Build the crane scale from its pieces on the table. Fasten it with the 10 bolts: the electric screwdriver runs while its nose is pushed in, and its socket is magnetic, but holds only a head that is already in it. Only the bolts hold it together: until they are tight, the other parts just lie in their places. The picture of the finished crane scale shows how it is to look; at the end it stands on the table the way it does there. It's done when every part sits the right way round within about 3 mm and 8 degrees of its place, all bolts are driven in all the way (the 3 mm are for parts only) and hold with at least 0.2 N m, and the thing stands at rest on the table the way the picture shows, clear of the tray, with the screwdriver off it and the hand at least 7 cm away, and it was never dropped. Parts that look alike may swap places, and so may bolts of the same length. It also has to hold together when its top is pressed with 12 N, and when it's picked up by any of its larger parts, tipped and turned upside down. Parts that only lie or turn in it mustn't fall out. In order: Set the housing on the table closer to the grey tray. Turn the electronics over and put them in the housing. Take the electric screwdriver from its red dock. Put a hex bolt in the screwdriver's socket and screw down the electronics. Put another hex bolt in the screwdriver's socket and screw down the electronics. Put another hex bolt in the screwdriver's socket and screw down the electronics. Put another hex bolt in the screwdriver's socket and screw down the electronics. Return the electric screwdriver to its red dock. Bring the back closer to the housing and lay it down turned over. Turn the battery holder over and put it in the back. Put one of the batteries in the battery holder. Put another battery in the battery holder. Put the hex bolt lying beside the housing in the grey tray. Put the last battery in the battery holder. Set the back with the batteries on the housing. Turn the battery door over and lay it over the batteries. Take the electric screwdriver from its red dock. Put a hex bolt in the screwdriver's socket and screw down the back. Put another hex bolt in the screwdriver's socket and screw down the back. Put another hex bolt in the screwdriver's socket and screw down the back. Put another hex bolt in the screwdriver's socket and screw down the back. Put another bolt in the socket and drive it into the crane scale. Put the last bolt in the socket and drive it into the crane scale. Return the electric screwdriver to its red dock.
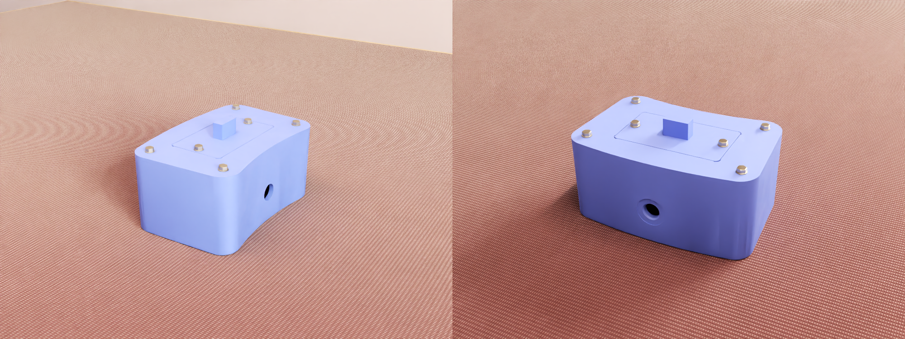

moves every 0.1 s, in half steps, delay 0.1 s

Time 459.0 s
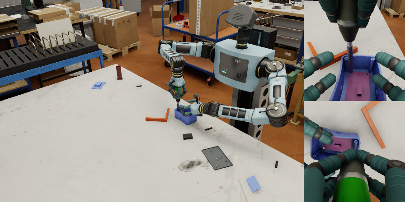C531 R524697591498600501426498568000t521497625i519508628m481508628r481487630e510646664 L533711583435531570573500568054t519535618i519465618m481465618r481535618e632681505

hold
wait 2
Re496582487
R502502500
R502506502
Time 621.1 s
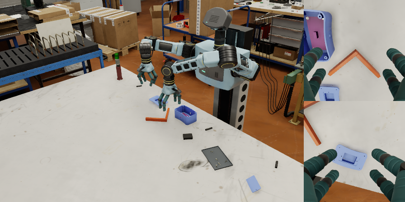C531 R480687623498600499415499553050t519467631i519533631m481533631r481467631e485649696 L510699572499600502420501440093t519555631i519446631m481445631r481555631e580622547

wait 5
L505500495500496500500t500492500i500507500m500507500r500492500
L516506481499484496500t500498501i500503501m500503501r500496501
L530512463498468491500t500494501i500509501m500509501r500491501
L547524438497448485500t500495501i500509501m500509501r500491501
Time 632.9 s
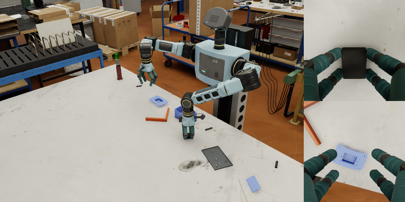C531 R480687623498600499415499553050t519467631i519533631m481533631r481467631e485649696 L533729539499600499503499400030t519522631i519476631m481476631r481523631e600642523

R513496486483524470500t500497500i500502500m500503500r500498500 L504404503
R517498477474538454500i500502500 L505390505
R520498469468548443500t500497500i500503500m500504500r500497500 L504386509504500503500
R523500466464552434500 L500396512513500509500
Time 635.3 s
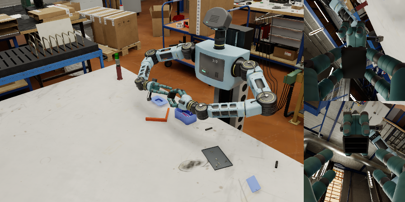C531 R505684587567489427567550555061t519461631i519539631m481538631r481461631e487676699 L515687573437499578461587469030t519522631i519476631m481476631r481523631e623672517

L502500500
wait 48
R511496496
R520492490
R532492480500498498500
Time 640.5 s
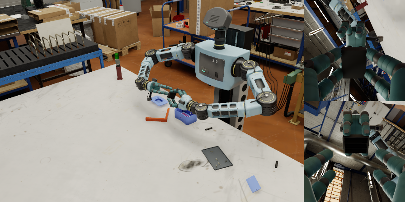C531 R505683587567489427567550554061t519461631i519539631m481538630r481461631e487676699 L515687573437499578461587469030t519522631i519476631m481476631r481523631e623672517

R538492473
R536494470
R529494475
R522496482
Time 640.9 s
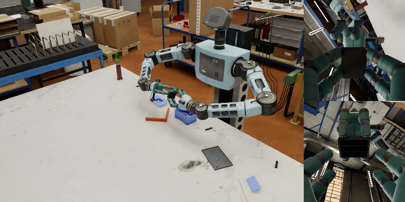C531 R510683583568489427567549555061t519461631i519539631m481538631r481461631e486677697 L515687573437499578461587469030t519522631i519476631m481476631r481523631e623672517

R517496487
hold
hold
hold
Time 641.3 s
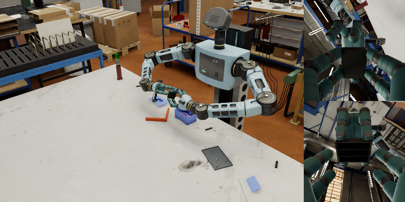C531 R513682580568489427567549555061t519461631i519539631m481538631r481461631e486677695 L515687573437499578461587469030t519522631i519476631m481476631r481523631e623672517

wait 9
R502500500
R502500498
hold
hold
Rt500502500i500499500m500499500r500502500
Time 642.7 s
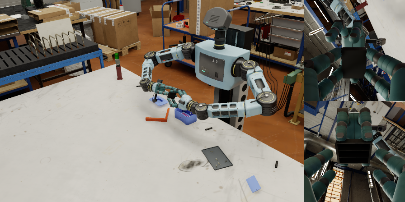C531 R513682580568489427567549555061t519461631i519539631m481538631r481461631e486678694 L515687573437499578461587469030t519522631i519476631m481476631r481523631e623672517

R502498500t500512500i500488500m500488500r500512500
Rt500512500
Rt500501500i500498500m500498500r500502500
Rt500502499i500496499m500496499r500504499
Rt500503499i500493498m500496499r500504499
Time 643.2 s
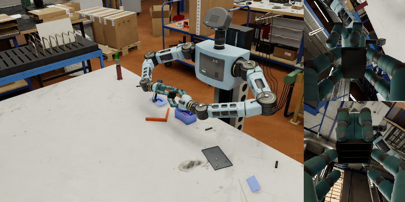C531 R513682580568489427567549555050t519467631i519533631m481530631r481469631e486678694 L515687573437499578461587469030t519522631i519476631m481476631r481523631e623672517

Rt500507499i500491498m500492499r500508499 Lm500519493
Ri500491499
Rt500507500r500505500 Lt500489497
hold
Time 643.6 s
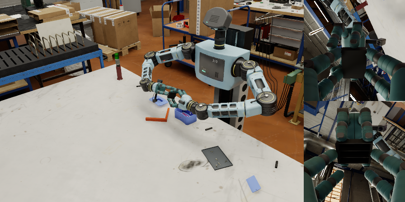C531 R513682580568489427567549555047t519469631i519531631m481524630r481476630e486678694 L515687573437499578461587469030t519522631i519476631m481477631r481523631e623672517

Ri500491499
Rm500499500
Lr500482494
hold
hold
hold
hold
hold
hold
hold
hold
hold
hold
Rt500507499
hold
hold
hold
hold
hold
hold
hold
hold
hold
hold
Lm500518494
hold
hold
hold
hold
hold
Li500520492
hold
hold
Lt500489497i500520493
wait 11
Lt500494499i500512497m500511497r500489497
Lt500499500i500502500m500502500r500498500
Lt500502500i500498500m500498500r500502500
Lt500504500i500496500m500496500r500504500
Lt500508500i500493500m500493500r500507500
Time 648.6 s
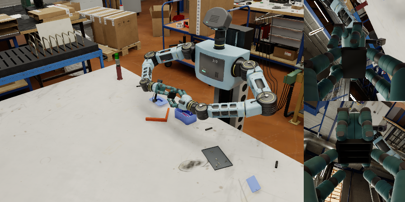C531 R513682580568489427567549555047t519469631i519532631m481522630r481478630e486678694 L515687573437499578461587469034t519525631i519474631m481475631r481525631e623672517

Lt500508500i500493500m500492500r500507500
Lt500505500i500496500m500495500r500504500
Lm500498500r500502500
L507498497i500498500
L518500483i500497500
